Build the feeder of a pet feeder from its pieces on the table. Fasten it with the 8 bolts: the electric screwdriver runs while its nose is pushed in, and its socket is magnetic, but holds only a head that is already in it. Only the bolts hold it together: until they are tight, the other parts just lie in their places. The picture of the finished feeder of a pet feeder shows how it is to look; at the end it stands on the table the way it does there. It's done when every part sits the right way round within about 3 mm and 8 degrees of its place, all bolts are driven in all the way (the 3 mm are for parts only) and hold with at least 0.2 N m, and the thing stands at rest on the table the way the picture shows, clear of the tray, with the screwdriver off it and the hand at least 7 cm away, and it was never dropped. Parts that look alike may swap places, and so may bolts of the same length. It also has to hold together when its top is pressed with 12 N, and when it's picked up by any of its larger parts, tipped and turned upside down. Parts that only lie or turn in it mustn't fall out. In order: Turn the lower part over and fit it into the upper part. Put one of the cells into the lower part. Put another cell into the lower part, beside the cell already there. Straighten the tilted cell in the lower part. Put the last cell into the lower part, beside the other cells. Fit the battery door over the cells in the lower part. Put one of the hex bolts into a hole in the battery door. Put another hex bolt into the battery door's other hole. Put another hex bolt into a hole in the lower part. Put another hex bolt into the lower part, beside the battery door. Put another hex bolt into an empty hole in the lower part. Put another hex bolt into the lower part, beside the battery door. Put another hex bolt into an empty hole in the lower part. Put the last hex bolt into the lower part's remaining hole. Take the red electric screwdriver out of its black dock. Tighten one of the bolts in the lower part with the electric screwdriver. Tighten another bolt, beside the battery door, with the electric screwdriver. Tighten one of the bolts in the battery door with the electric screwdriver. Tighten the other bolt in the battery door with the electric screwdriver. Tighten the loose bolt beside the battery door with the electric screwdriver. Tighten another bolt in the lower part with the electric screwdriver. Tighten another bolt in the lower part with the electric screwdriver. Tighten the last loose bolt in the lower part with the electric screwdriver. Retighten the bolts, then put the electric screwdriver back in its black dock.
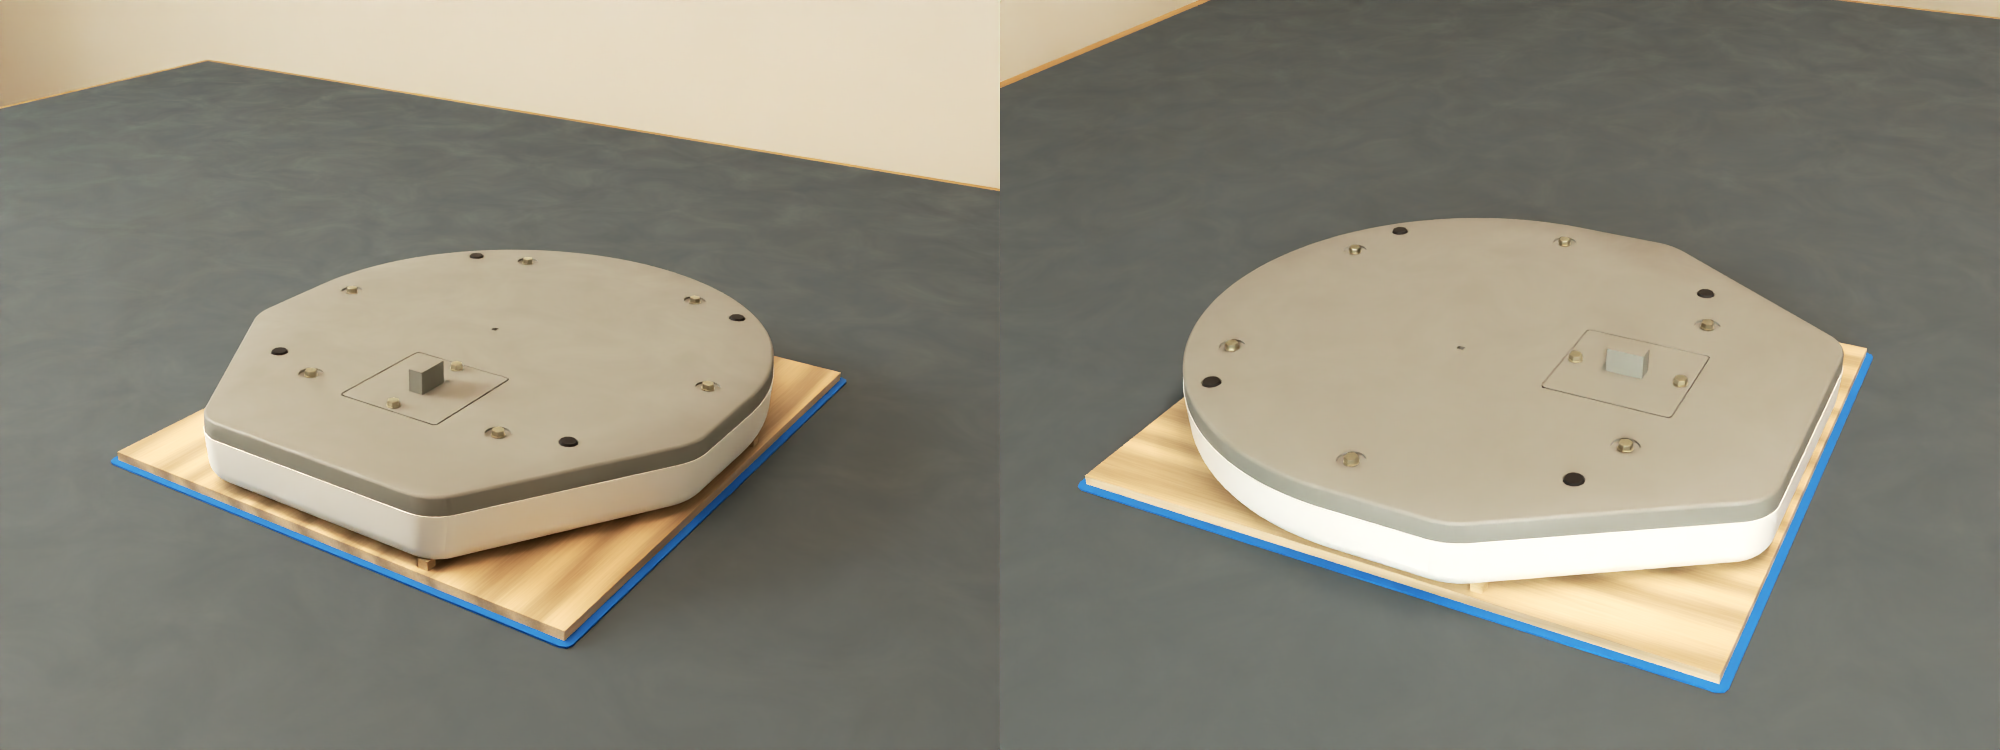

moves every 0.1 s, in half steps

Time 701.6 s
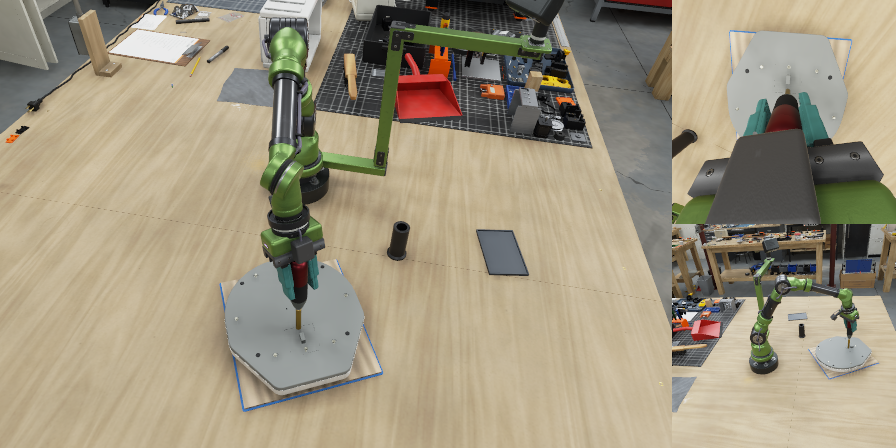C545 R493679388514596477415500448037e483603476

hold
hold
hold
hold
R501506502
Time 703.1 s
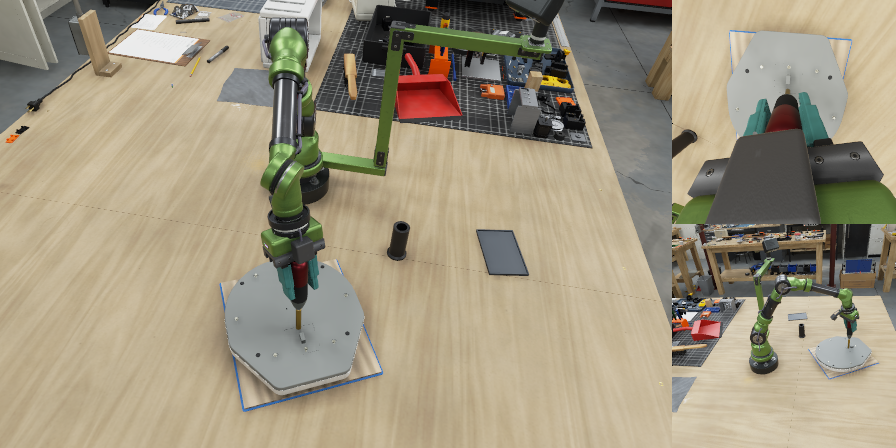C545 R493680388514596477415500448037e483603476

hold
hold
hold
hold
R501508502
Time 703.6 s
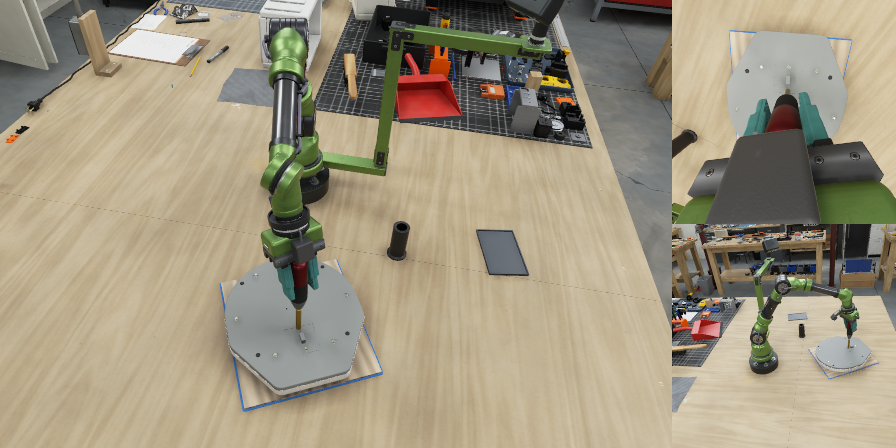C545 R493680388514596477415500448037e483603476

R501504502
R501502502
R501502502
R502504499
hold
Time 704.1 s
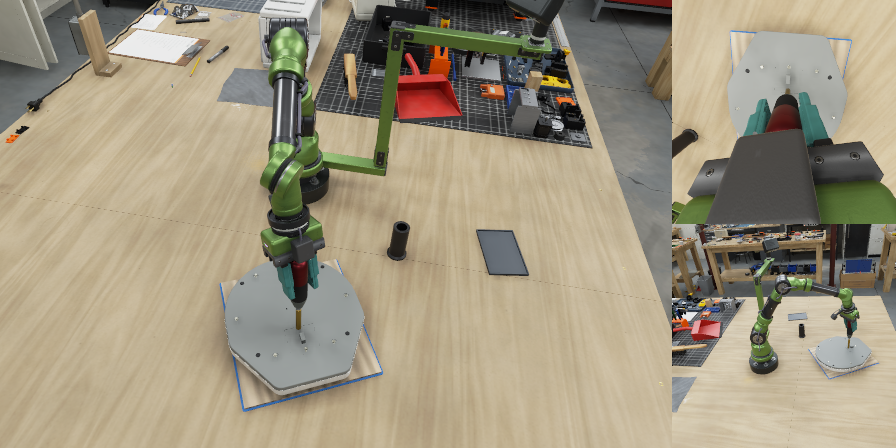C545 R493679388514596477415500448037e483603476

hold
R503506500
hold
hold
R504506502
